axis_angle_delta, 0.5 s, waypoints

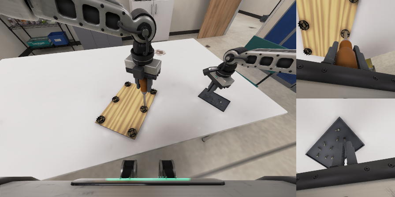R 498 -356 34, 0 0 -100, 97 23 0, 7. L 402 17 163, -1 0 -100, -39 -92 0, 37. Base. Head 0 52. Camera 115 0 454, 62 0 -79, 0 -100 0

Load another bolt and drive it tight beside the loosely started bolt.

right position: 0.1 0.0 -1.2; rotation: 0.01 -0.20 -0.98 1.9; gripper: 0.9
left position: -0.1 0.0 -0.6; gripper: 2.7
head: 0.1 -0.1
